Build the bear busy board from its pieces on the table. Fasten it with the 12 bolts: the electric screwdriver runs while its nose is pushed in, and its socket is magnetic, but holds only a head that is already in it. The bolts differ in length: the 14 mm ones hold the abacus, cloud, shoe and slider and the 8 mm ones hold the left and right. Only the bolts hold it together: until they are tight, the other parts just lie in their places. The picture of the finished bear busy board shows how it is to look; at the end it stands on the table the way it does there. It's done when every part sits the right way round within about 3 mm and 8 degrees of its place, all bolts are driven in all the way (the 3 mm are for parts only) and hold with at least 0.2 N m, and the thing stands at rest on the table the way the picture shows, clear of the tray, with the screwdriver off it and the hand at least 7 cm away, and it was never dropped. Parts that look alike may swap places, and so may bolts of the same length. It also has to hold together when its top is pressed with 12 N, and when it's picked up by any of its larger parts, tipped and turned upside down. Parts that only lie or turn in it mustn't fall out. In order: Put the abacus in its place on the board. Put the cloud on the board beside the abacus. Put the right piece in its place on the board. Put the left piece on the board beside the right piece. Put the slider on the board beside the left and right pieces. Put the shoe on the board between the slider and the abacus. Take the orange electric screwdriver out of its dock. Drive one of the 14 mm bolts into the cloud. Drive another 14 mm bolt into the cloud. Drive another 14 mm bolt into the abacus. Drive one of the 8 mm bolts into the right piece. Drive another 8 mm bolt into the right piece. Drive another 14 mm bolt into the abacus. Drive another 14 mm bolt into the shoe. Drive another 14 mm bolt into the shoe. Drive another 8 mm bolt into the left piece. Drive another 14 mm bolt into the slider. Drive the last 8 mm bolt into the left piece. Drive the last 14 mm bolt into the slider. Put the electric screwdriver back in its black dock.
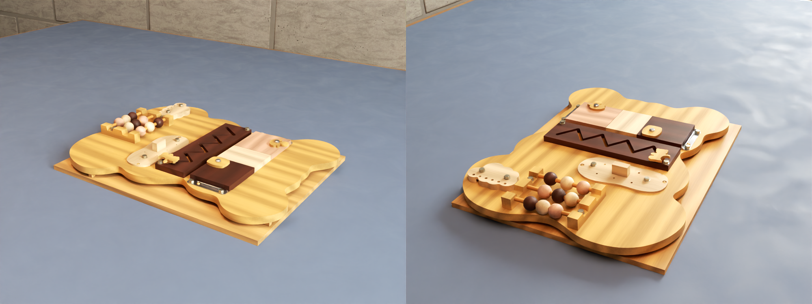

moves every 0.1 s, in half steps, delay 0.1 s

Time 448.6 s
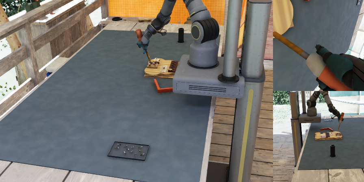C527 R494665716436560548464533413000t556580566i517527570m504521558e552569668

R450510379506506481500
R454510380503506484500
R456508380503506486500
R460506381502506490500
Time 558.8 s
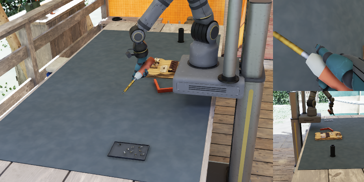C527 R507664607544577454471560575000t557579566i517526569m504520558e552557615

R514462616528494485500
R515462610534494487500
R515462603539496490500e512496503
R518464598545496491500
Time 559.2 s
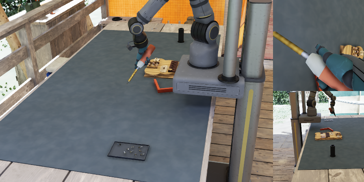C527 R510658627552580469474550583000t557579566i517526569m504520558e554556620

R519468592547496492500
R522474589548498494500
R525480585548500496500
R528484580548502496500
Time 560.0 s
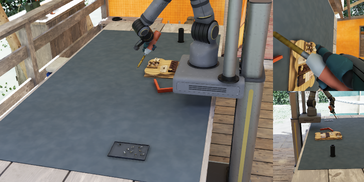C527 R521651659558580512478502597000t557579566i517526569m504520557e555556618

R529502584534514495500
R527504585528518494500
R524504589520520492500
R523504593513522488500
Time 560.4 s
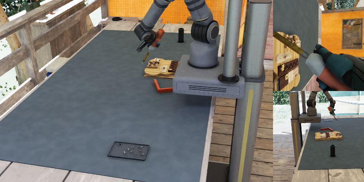C527 R527652674563574521487484598000t557579566i517526569m504520557e548559614

R520504598507524487500
R517504604499528485500
R514506607491530484500
R511508611486530481500
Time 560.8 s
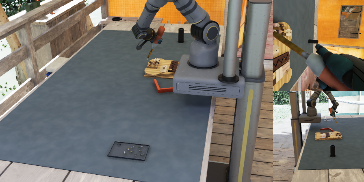C527 R531654690573568511502482598000t557579566i517526569m504520557e534567616

R507514612482530480500
R505522611478528479500
R503526609476528478500
R504526607474526480500
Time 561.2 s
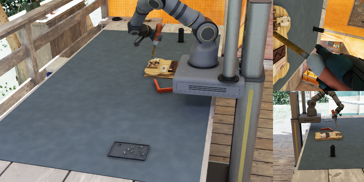C527 R533657709581557488519494598000t557579566i517526569m504520557e521579632

R502524607474524480500
R502524597475522482500
R500530578479518485500
R501530551486512489500
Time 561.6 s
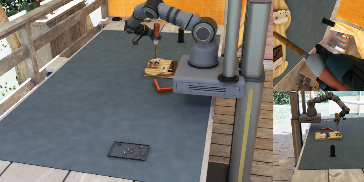C527 R533661727584543466534506594000t557579566i517526569m504520557e517596654

hold
R500506508
hold
hold
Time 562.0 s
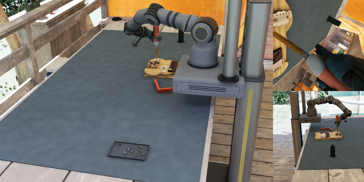C527 R533664731584538461538509592000t557579566i517526569m504520557e519606664

hold
hold
R500498500500500502500
hold
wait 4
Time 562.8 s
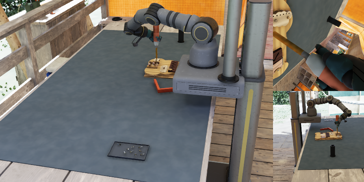C527 R533664731584538461538510592000t557579566i517526569m504520557e519606664

hold
hold
hold
hold
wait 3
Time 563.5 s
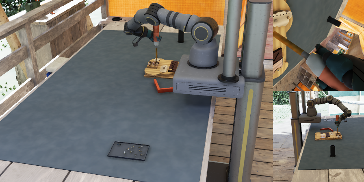C527 R533664731584538461538510592000t557579566i517526569m504520557e519606664

hold
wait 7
R498500500
R498504498502500500500
R498508498
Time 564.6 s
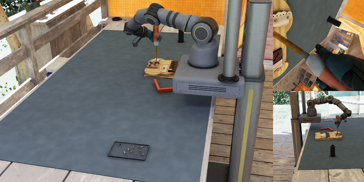C527 R533664731584538461538509592000t557579566i517526569m504520557e519606664

R498510498
R500510500
R500510500
R500508500
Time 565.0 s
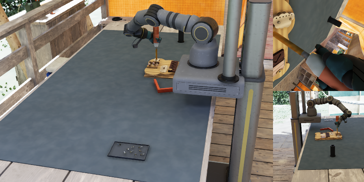C527 R533666731584538462538509592000t557579566i517526569m504520557e519608664

R500508500
R500508500
R500510500
R500510498
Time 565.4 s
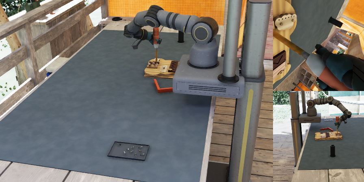C527 R533668731584538462538509592000t557579566i517526569m504520557e519609664

R500510498
R500506500
R500498500
hold
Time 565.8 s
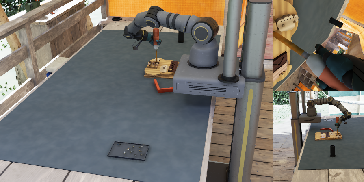C527 R533669731584539462538508592000t557579566i517526569m504520557e519610664

hold
hold
hold
hold
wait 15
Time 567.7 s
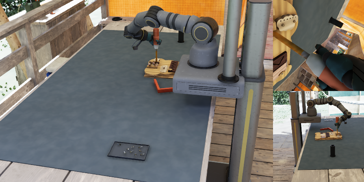C527 R533669731584538462538509592000t557579566i517526569m504520557e519610664

hold
R500498500
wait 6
R500504500
R500508500
R500510500
hold
hold
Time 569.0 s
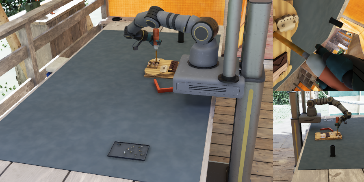C527 R533670731584539462538508592000t557579566i517526569m504520557e519610665

hold
hold
hold
hold
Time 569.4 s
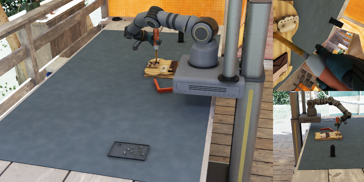C527 R533670731584539462538508592000t557579566i517526569m504520557e519610665

hold
R500504500
hold
R500506500
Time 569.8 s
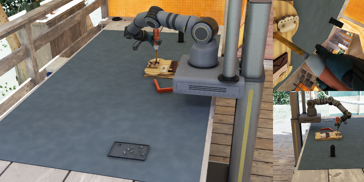C527 R533670731584539462538509592000t557579566i517526569m504520557e519610665

hold
hold
hold
hold
